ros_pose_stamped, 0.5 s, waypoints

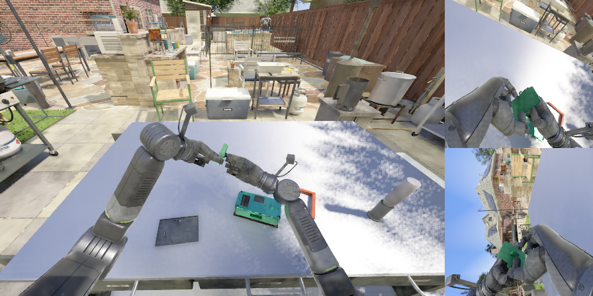R 529 -14 257, -2 86 51, 88 26 -41, 14, tips 17 26 107, 17 67 108, 6 43 74, -10 40 66, -21 39 59. L 520 -1 252, 0 -83 -56, -87 -28 41, 22, tips 17 -21 107, 17 -72 108, 6 -44 68, -10 -41 61, -21 -41 55. Base. Head -1 34. Camera 112 -1 610, 79 -1 -61, -1 -100 0
right_pose: {position: {x: 0.5287, y: -0.0143, z: 0.2566}, orientation: {x: -0.421, y: -0.259, z: -0.438, w: 0.751}}
right_gripper: {position: 0.0139}
right_thumb: {thumb_x: 0.0170, thumb_y: 0.0265, thumb_z: 0.1065}
right_index: {index_x: 0.0174, index_y: 0.0673, index_z: 0.1078}
right_middle: {middle_x: 0.0061, middle_y: 0.0434, middle_z: 0.0742}
right_ring: {ring_x: -0.0098, ring_y: 0.0402, ring_z: 0.0661}
right_little: {little_x: -0.0211, little_y: 0.0394, little_z: 0.0593}
left_pose: {position: {x: 0.5200, y: -0.0006, z: 0.2520}, orientation: {x: 0.766, y: -0.441, z: 0.235, w: 0.404}}
left_gripper: {position: 0.0218}
left_thumb: {thumb_x: 0.0172, thumb_y: -0.0209, thumb_z: 0.1069}
left_index: {index_x: 0.0169, index_y: -0.0718, index_z: 0.1078}
left_middle: {middle_x: 0.0059, middle_y: -0.0437, middle_z: 0.0682}
left_ring: {ring_x: -0.0102, ring_y: -0.0410, ring_z: 0.0608}
left_little: {little_x: -0.0215, little_y: -0.0406, little_z: 0.0553}
base: {forward: 0.0000, left: 0.0000, turn_left: 0.000}
head: {pan: -0.009, tilt: 0.590}

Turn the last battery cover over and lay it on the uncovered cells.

right_pose: {position: {x: 0.5279, y: 0.0030, z: 0.2659}, orientation: {x: -0.423, y: -0.259, z: -0.437, w: 0.750}}
right_thumb: {thumb_x: 0.0170, thumb_y: 0.0267, thumb_z: 0.1066}
right_index: {index_x: 0.0174, index_y: 0.0674, index_z: 0.1077}
right_middle: {middle_x: 0.0066, middle_y: 0.0435, middle_z: 0.0744}
right_ring: {ring_x: -0.0098, ring_y: 0.0406, ring_z: 0.0658}
right_little: {little_x: -0.0209, little_y: 0.0395, little_z: 0.0594}
left_pose: {position: {x: 0.5197, y: -0.0006, z: 0.2518}, orientation: {x: 0.767, y: -0.441, z: 0.234, w: 0.404}}
left_gripper: {position: 0.0077}
left_thumb: {thumb_x: 0.0167, thumb_y: -0.0242, thumb_z: 0.1063}
left_index: {index_x: 0.0176, index_y: -0.0677, index_z: 0.1064}
left_middle: {middle_x: 0.0059, middle_y: -0.0437, middle_z: 0.0689}
left_ring: {ring_x: -0.0103, ring_y: -0.0402, ring_z: 0.0611}
left_little: {little_x: -0.0212, little_y: -0.0406, little_z: 0.0553}
base: {forward: 0.0000, left: 0.0002, turn_left: 0.000}
head: {pan: -0.008, tilt: 0.592}
